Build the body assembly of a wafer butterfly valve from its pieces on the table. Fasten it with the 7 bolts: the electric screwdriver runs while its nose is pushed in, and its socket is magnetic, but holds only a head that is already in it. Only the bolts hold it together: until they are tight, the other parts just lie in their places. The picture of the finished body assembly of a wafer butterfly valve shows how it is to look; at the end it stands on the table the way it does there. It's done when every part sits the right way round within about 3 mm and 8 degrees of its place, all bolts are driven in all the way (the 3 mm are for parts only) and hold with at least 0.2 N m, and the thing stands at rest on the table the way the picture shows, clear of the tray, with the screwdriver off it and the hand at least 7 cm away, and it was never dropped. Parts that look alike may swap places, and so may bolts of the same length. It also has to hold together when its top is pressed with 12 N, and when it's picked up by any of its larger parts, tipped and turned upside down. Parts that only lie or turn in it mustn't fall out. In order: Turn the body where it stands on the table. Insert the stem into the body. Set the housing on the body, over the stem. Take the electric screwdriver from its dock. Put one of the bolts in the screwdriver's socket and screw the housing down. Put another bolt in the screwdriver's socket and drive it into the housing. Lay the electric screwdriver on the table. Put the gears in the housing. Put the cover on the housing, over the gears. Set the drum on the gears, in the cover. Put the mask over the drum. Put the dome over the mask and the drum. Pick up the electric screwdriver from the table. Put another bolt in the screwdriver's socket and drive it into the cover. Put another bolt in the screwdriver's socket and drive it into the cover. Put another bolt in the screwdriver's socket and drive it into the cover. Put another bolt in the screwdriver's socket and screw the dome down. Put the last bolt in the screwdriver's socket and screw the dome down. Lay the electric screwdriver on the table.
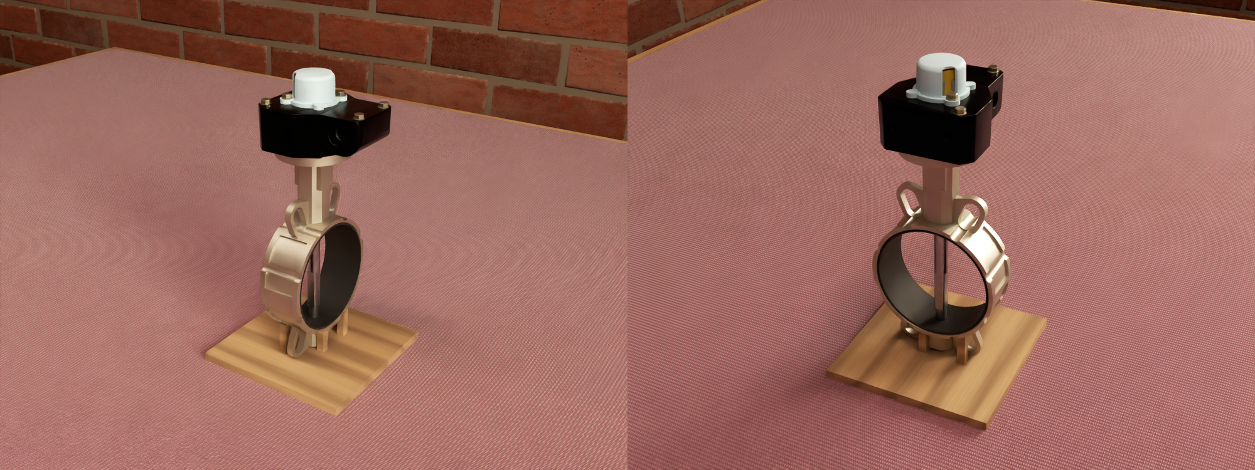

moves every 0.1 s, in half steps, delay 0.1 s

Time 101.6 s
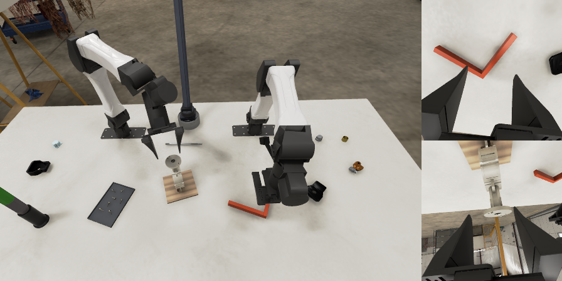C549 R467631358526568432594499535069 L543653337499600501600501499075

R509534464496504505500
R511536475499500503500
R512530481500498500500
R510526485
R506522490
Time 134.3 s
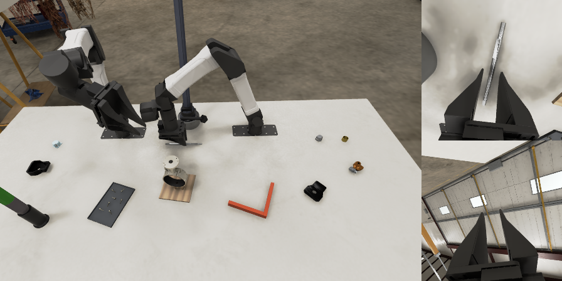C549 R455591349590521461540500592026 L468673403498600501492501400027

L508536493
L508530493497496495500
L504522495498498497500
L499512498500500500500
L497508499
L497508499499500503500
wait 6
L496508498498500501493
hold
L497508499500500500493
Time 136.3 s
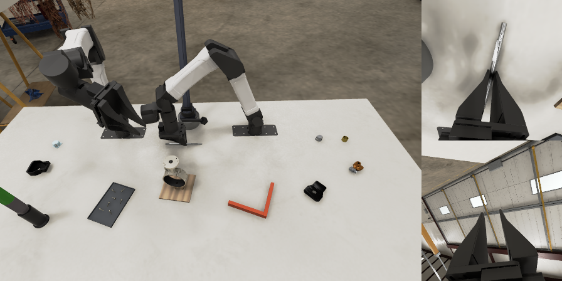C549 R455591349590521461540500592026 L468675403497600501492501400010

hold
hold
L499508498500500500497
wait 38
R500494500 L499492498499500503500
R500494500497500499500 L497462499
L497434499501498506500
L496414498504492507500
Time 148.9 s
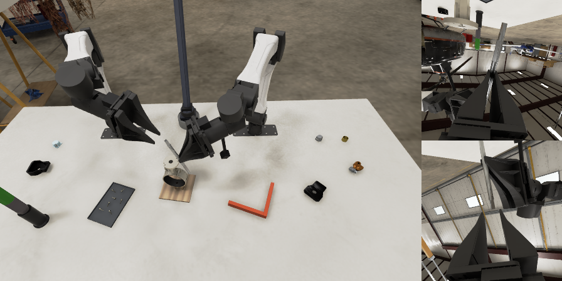C549 R466593344592519465535501594026 L475619340408526470528487405008

R543488482
R537484480495500496500
R531484482
R525486483
hold
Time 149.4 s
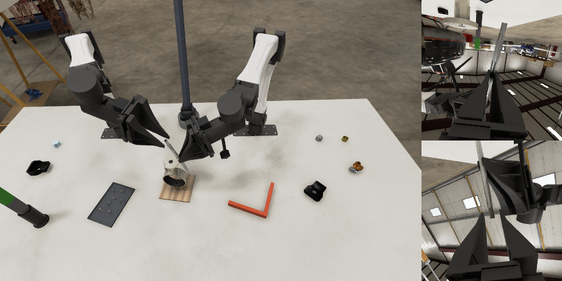C549 R472595342593519468532501595026 L475619340408526470528487405008

R511488491
R505490497498500497500
R501490502
R501492502499500498500
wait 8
R501492502499500498493
hold
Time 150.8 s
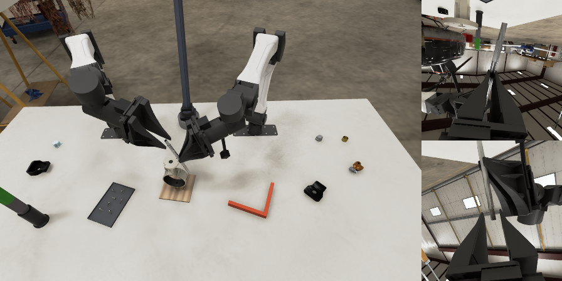C549 R473595341593519468533501595026 L475619340408526470528487405008

R501492502499500498493
hold
R501494502499500498496
hold
R501494502499500498497
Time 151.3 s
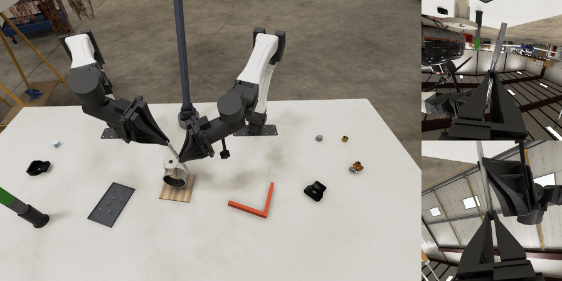C549 R473595341593519468532501595008 L475619340408526469528487405008

hold
hold
hold
hold
R501492502497498499504 L500486500495502503500
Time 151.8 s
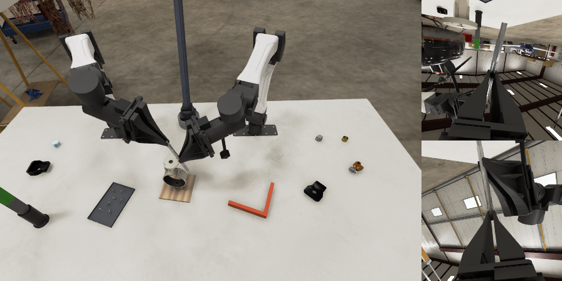C549 R473595341593519467533500594006 L475619339408526469528487405008

R502492503
L498486501
hold
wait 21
R502490503496498498500 L498490501497502502518
R501486502496500498500 L500494500498500501500
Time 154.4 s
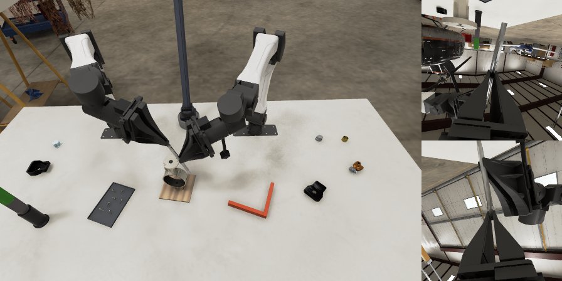C549 R473595341593519467533500594005 L475619339408526469529487405008

R500484500495500496500 L500496500
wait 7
L505498504
L522504513502502499500
L538508521503502498500
L552502525
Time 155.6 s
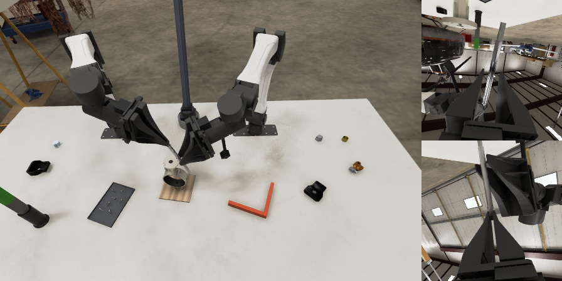C549 R473595341592519467534500594005 L475619339409526469529487405026

L560498530
L551492530
L540492532
L530498531502506499500
L524502528
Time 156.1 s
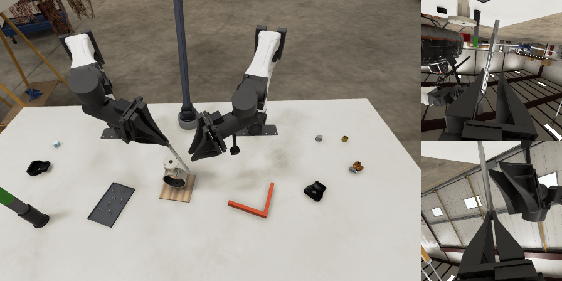C549 R473595341592519467534500594005 L484616341409526468530487406026

hold
hold
hold
hold
hold
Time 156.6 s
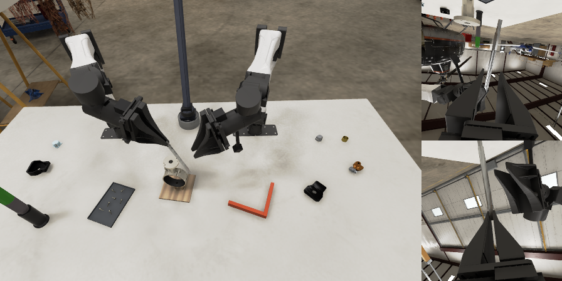C549 R473595341592519467534500594005 L485616343409526469529487405026

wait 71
L504504511
L494500513510504501500
L483496515518506503500
L479500520530506503500
L477504521540504504500
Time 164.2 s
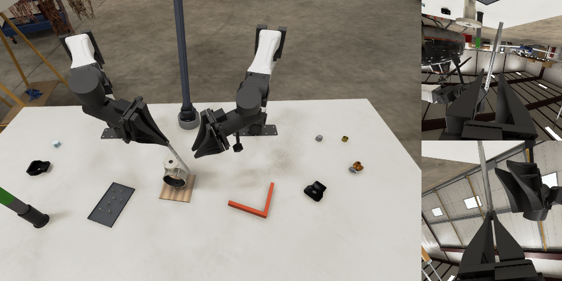C549 R473595341592519467534500594005 L485617344408527470528489405026

L475510524549504504500
L474516530555504502500
L476518533559504502500
R499484498495500499500 L474516534561502501500
R490486483493504504500 L475512536563502500500
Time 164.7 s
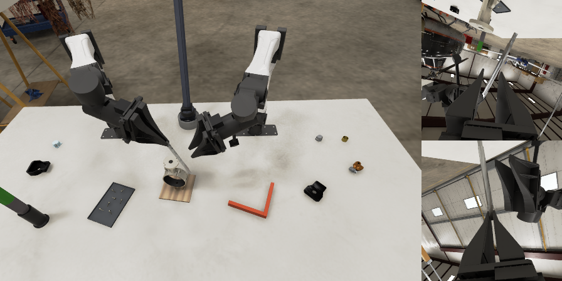C549 R473595341592519467534500594005 L482618346408531476528509404026

R479486468491508512500 L475510536563500500500
R471476466488506523500 L476508533563500500500
R467466468486502532500 L477508532563498500500
R471468490489494532500 L480506526557498498500
R480480517493486532500 L481504523551498500500
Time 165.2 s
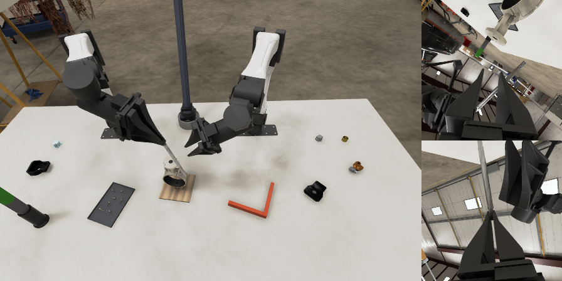C549 R471590337591523465535507594005 L479621349409538486530540413026

R490494538501480530500 L483500519544498499500
R496504551506476529500 L483500515539498500500
R498504559507472528500 L480500510541496499500
R500500570506468526500 L478502502543494498500
R504500577504466523500 L476508491541490494500
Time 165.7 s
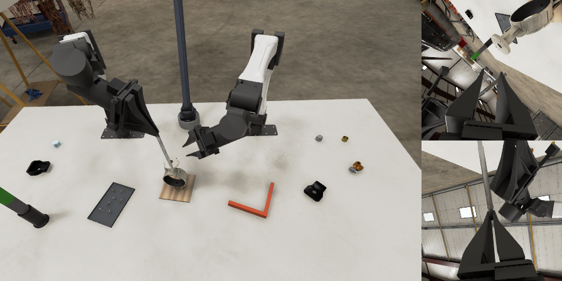C549 R469586341589535471526514596005 L477622350409542492533557425026

R504502577503468517500 L478516483537488492500
R500510570504474511500 L479518480533488492500
R496516556501480506500 L479518480525490492500
R498508536496486500500 L482514481521492492500
R502500522490490494500 L483510482
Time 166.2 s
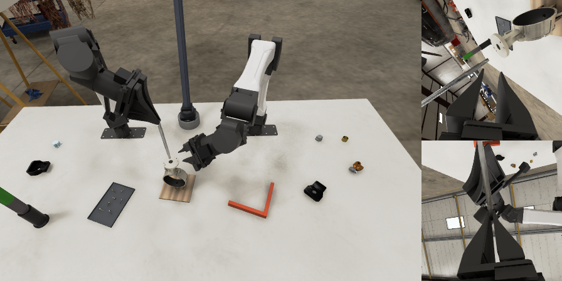C549 R468587350588543483513514598005 L474625347411545495538568438026

R504492519490492494500 L486508488511496496500
R505484513489492493500 L489506490
R504482507491496493500 L495502496504498500500
R503488501495498496500 L496496498500500500500
R501490502 L499494498498500501500
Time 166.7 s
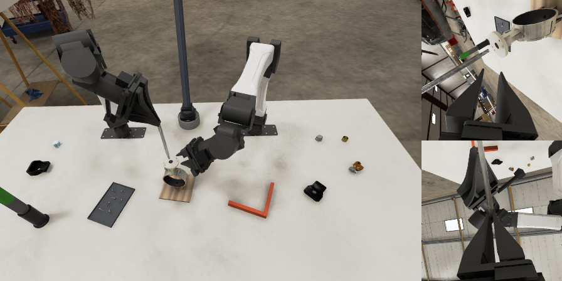C549 R468590351588545483512513598005 L473626346411546495540571441026

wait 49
R505488504495500496500
R507488503492502495500
R508492505492504495500
R508496505
R506494506492502495500
R505490504
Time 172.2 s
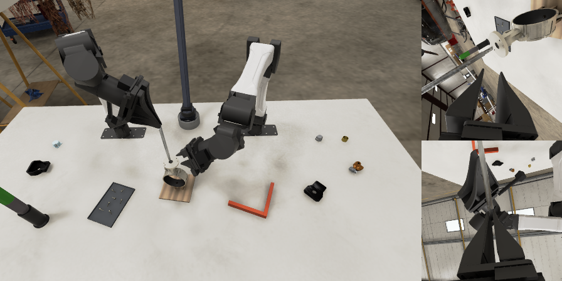C549 R468592352588545483512513598005 L473626346411546495540571441026

R504488502
R503488505
R502488503493500497500
R501488502
R503488501496498498500
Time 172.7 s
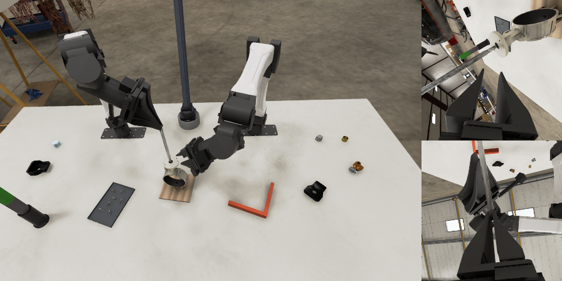C549 R468593351588545483512513598005 L473626346411546495540571441026

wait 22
R503486501495500496500
R504486502493502497500
R503486505492502495500
R503488505
R503490505
R504488507
R504488507493502497500
R502494508496502498500
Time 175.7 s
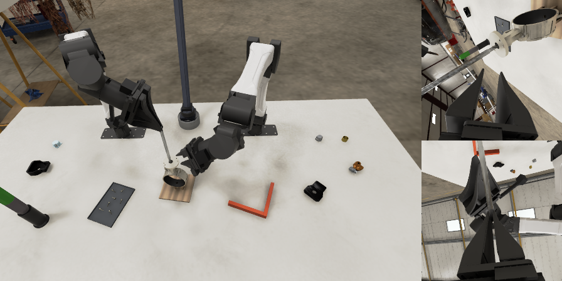C549 R468594351588545482513513598005 L473626346411546495540571441026

R501498509497502499500
R501500509499502498500
R502498511
R502500511499502498500
R499502510
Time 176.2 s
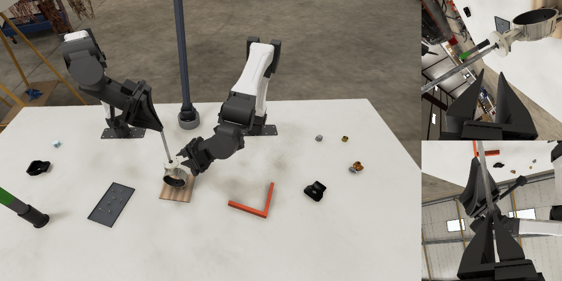C549 R468595352587545482513513598005 L473626346411546495540571441026

R497500507499500498500
R494500501497498499500
R495498499496498498500
R495498499495498499500
R499498498
R503498501
R507500503497498499500
R509504507500500500500
R508506509
R503508505
R497510499498502501500
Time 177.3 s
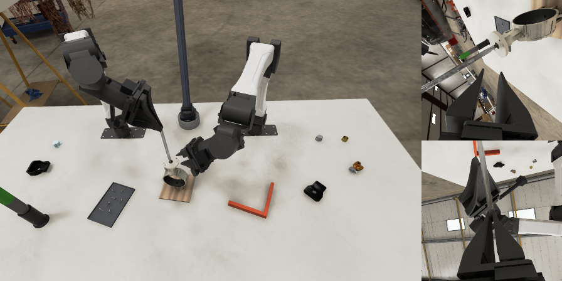C549 R468595352588545482513514598005 L473626346411546495540571441026

R491502493494504501500
R489498493
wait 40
R493502497497496499500
R495510496500488500500
R496528498505486501500
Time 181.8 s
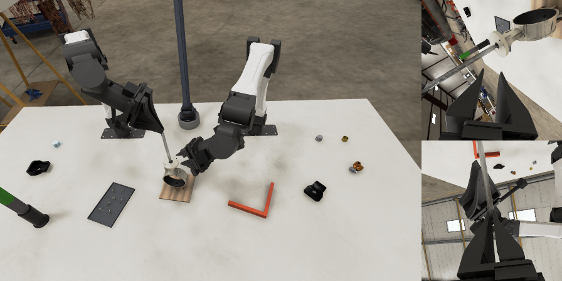C549 R468597351587545482514514598005 L473626346411546495540570441026

R500548500510486506500
R504544500509492507500
R508526502499502503500
R507518503496512500500
R504516502493518497500
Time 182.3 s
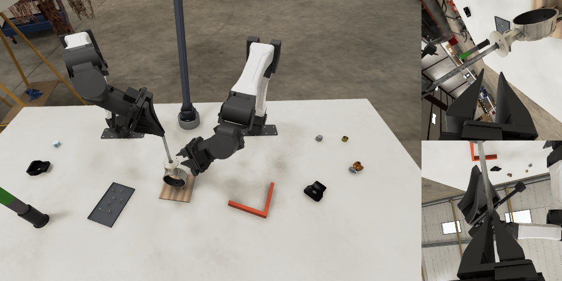C549 R469600351588546486509513599005 L473626346411546495540570441026

R498508504492524495500
R493498504493524492500
R489498504495520491500
R488504503499512491500
R489522502505502497500
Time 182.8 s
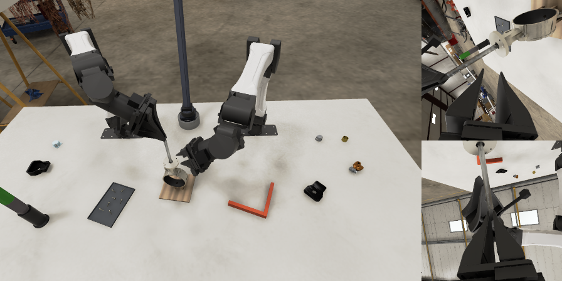C549 R469604352587545479516514598005 L473626346411546495540570441026

R493546500509492504500
R499552498509488507500
R504556491506488506500
hold
R502542492502494503500
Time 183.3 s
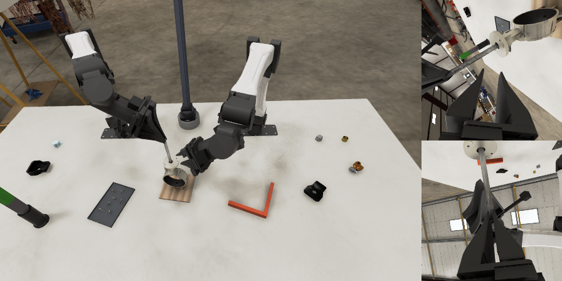C549 R468607352587544479516514598005 L473626346411546495540570441026

hold
hold
hold
hold
R499512494500498500500
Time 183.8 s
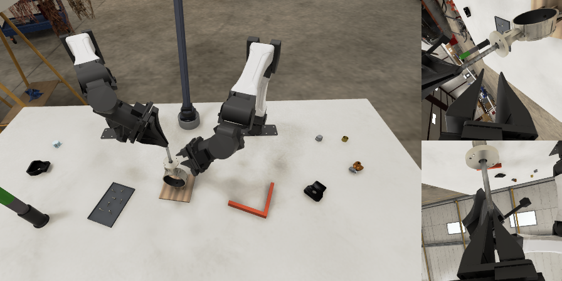C549 R469611351587546482513513598005 L473626346411546495540570441026

R498508497502492499500
R496506498502486499500
R498510497503484501500
R502512499502488503500
R504508502499496503500
R506508506497506502500
